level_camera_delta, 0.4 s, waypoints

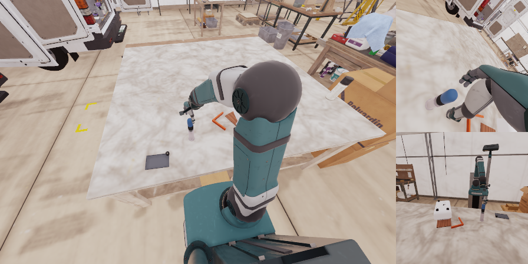R -45 567 531, 6 100 -4, -41 6 91, 70, tips 15 4 124, 24 89 126, 6 89 125. Base. Camera 800, 0 80 59, 100 0 0

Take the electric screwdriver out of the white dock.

R495563504498495496498t500501500i500500500m500499500 B500500500
